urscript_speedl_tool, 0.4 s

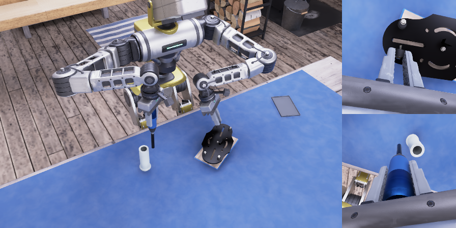R -71 857 902, 0 100 0, -44 0 -90, 34. L 206 1014 1060, 39 90 -17, -41 0 -91, 14. Base. Camera 1854, 0 68 74, 100 0 0

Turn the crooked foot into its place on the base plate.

speedl(in_tool([0.000, 0.000, 0.000, 0.00, 0.00, 0.00]), a=5) # right
rq_move(254) # right
speedl(in_tool([0.005, 0.004, -0.006, 0.10, -0.97, -0.47]), a=5) # left
rq_move(255) # left
set_base([0.000, 0.000, 0.000])
